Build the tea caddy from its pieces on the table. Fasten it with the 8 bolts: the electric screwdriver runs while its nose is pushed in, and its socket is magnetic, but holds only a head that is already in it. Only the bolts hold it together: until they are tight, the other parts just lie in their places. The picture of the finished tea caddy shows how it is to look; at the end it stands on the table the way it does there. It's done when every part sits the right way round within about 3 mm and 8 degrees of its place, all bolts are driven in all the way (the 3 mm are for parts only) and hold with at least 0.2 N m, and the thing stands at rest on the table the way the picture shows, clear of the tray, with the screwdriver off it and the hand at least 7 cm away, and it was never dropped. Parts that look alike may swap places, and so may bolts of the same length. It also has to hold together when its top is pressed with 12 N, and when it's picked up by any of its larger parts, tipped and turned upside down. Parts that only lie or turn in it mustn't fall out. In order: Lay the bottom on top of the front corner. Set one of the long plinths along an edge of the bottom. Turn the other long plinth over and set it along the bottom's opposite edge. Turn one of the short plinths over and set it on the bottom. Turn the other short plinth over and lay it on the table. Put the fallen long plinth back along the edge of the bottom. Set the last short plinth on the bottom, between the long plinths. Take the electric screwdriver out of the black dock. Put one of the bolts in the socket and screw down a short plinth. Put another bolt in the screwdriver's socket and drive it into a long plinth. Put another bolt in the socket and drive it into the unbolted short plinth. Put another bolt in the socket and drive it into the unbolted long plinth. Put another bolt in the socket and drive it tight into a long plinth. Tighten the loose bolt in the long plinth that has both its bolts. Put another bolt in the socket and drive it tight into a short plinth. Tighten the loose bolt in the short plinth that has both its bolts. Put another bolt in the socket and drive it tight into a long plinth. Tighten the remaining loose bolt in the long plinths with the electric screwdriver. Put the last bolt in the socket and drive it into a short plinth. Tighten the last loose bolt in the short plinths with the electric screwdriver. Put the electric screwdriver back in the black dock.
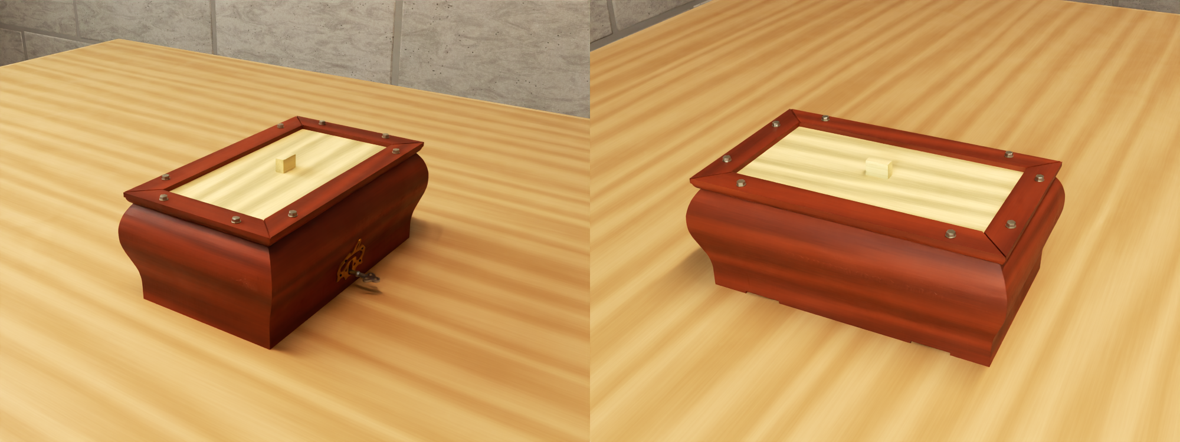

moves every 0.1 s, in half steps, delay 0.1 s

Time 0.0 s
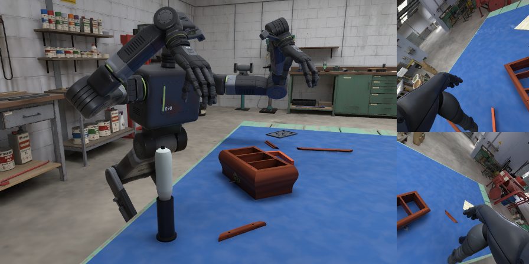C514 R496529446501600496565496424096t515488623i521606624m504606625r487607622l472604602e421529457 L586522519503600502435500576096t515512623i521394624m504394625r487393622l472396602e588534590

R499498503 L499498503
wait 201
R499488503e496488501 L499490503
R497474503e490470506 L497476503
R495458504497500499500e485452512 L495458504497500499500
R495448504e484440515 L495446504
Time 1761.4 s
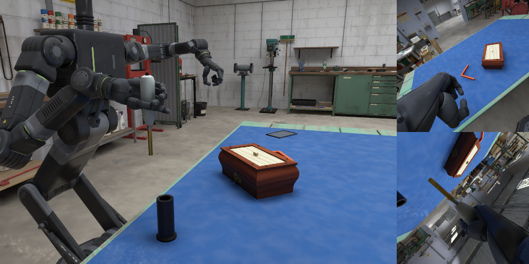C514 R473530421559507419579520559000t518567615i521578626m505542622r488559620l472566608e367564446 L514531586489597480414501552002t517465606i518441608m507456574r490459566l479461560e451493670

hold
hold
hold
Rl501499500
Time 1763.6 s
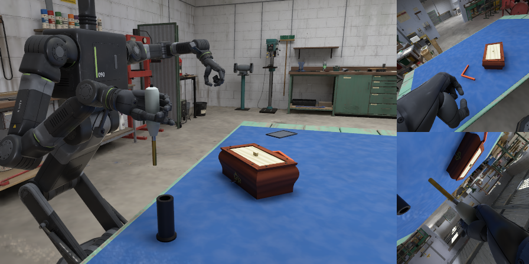C514 R475538421558507419579520559000t518567615i521578626m505542622r488559620l472566608e367570458 L515531586489597480414501552002t517465606i518441608m507456574r490459566l479461560e451491671

hold
hold
Rm501492495
hold
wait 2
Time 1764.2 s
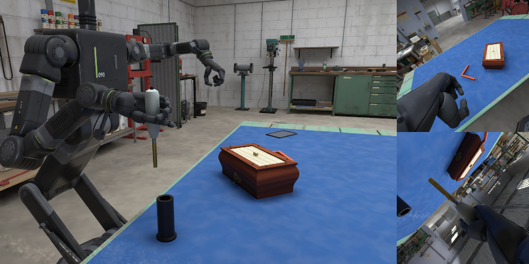C514 R475538421558507419579519559000t518567615i521578626m504542622r488559620l472566608e367571459 L515531586489597480414501552002t517465606i518441608m507456574r490459566l479461560e451491671

Rm501493497
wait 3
Rm501492495
hold
hold
Rm501493497
hold
hold
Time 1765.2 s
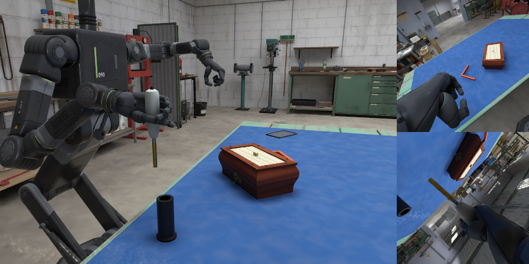C514 R475538421558507419579519559000t518567615i521578626m504542622r488559620l472566608e367571459 L515531586489597480414501552002t517465606i518441608m507456574r490459566l479461560e451491671

Rm501492495
hold
hold
Rm501493497
hold
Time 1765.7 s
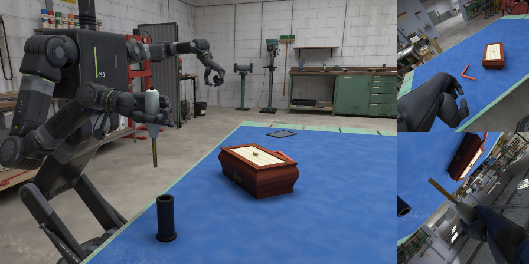C514 R475538421558507419579519559000t518567615i521578626m505542621r488559620l472566608e367571459 L515531586489597480414501552002t517465606i518441608m507456574r490459566l479461560e451491671

hold
Rm501492495
R501498497
R503498490
R505498479m501493497
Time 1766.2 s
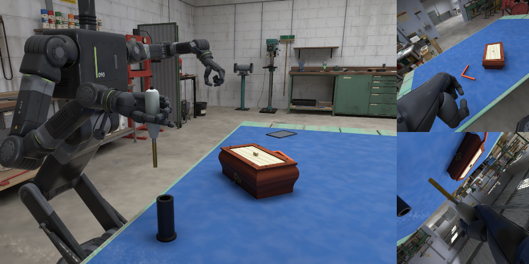C514 R475538421559507419579519559000t518567615i521578626m505542621r488559620l472566608e367571458 L515531586489597480414501552002t517465606i518441608m507456574r490459566l479461560e451491671

R511498462
R517498444
R520498430m501492495e505474447
R520498424
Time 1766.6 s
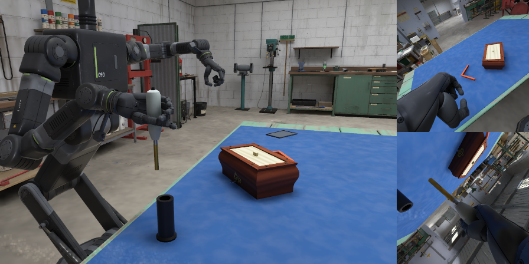C514 R478538413558507419579519559000t518567615i521578626m504542622r488559620l472566608e368567451 L515531586489597480414501552002t517465606i518441608m507456574r490459566l479461560e451491671

R521498421501498502500
R524496418m501493497
R521496421
R517502432e505468457
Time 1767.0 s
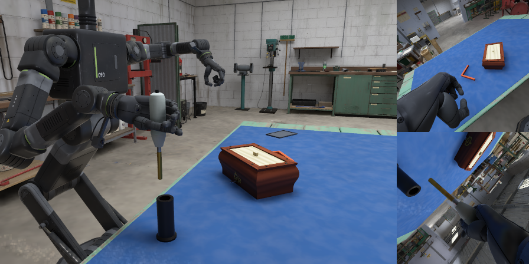C514 R482538396559507419578520559000t518567615i521578626m504542622r488559620l472566608e371561441 L515531586489597480414501552002t517465606i518441608m507456574r490459566l479461560e451491671

R509514451m501492495
R505524468
R503534486
R501538497m501493497
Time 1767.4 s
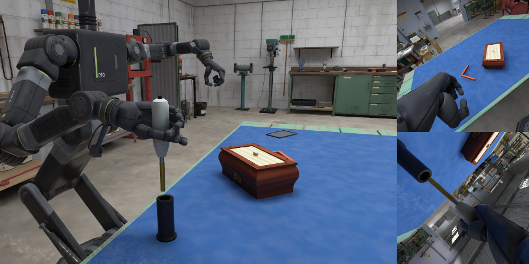C514 R484542387559507420578520559000t518567615i521578626m505542621r488559620l472566608e371558437 L515531585489597480414501552002t517465606i518441608m507456574r490459566l479461560e451491671

R499542503
R499544503e489508511
R500546500m501492495
R500548500
